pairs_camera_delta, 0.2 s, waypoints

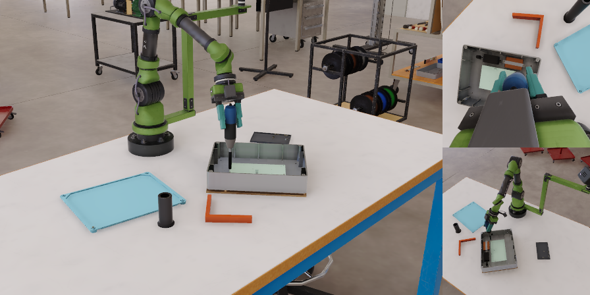R 30 -71 1706, 13 99 -7, -97 11 -24, 42. Camera 803, 0 -92 -39

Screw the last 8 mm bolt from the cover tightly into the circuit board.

position x=+0 y=-5 z=-2 grip=-10
